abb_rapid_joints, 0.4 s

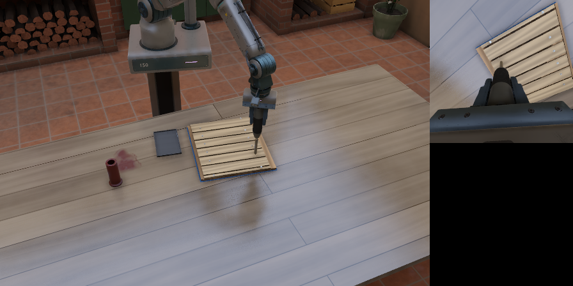R joints -35 53 -3 76 4 51 48, 584 337 179, 0 0 -100, -30 -95 0, 34. Torso joints 604. Base. Camera 1711 55 1097, -74 8 -66, 12 99 0
MoveAbsJ [-34.7,53.2,-3.4,75.6,3.8,51.3,47.7], vmax, fine, tool0;
g_MoveTo 33.8;
Set_torso [604.5];
Set_base [0.0,0.0,0.0];

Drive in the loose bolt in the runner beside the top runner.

MoveAbsJ [-34.8,53.8,-3.5,75.6,3.7,50.9,47.9], vmax, fine, tool0;
g_MoveTo 24.2;
